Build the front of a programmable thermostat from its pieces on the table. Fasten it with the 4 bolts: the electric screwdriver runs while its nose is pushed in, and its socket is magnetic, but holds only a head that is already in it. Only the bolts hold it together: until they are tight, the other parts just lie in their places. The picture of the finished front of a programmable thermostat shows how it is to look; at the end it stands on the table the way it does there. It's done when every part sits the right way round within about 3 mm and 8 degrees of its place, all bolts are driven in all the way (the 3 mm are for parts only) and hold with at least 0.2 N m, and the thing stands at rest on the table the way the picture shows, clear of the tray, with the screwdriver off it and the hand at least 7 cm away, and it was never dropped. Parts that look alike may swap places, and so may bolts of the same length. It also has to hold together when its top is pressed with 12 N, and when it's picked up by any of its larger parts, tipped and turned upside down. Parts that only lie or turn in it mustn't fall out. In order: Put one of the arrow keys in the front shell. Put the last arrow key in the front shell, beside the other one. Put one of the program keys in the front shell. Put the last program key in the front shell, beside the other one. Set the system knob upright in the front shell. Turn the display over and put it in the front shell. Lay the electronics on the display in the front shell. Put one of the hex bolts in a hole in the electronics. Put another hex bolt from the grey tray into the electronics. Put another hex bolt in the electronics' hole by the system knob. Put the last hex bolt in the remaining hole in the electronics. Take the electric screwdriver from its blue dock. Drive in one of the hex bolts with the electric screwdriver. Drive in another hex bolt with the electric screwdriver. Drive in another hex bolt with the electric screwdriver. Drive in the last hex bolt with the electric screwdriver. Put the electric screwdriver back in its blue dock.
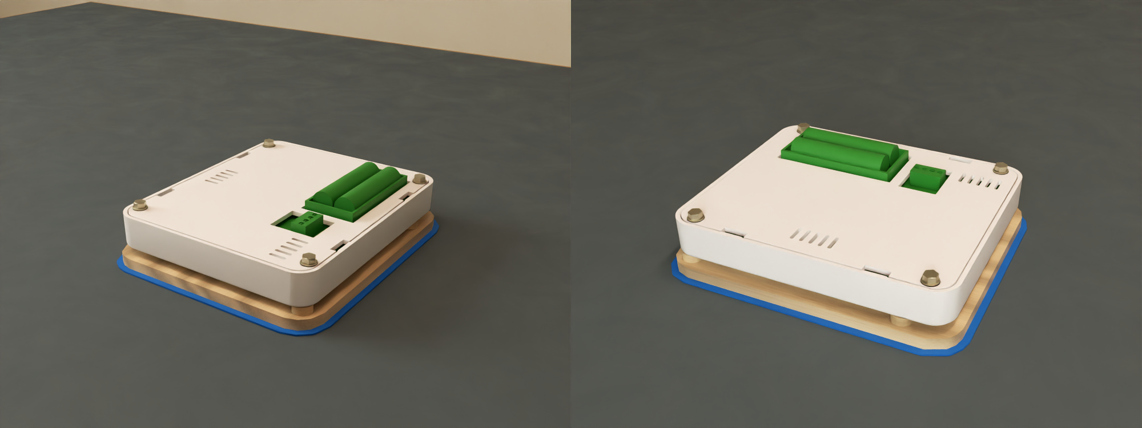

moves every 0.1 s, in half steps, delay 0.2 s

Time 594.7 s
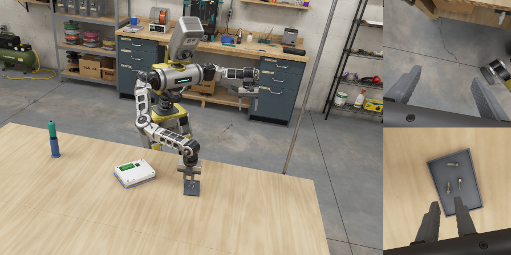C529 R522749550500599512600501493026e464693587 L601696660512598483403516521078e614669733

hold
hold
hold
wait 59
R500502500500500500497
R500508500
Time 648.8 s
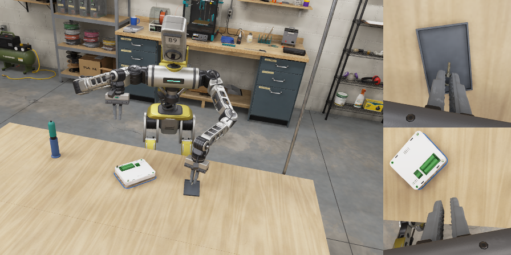C529 R427694596502598480400500491012e371673641 L524751560486599494405488529008e569694625

L411476542538448534500
L410474545543448532500
L408474546546450529500
L410474545549452525500
L410476545553454524500e469518504
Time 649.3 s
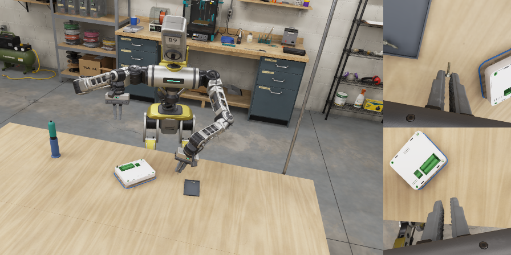C529 R427694596502598480400500491012e371673641 L500743572456589515412460475008e561699625

L411474547557456522500
L415474545558460520500
L420474543557464518500
L433484536551470514500
L447498528541478511500
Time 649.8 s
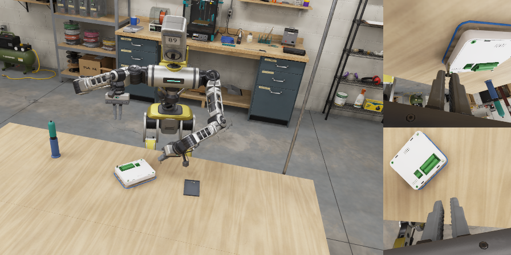C529 R427694596502598480400500491012e371673641 L479737583433568532436469430008e552705627

L463514519529488508500
L480524510514494503500
L493524503504496500500
L498518501
L500512500500500500500
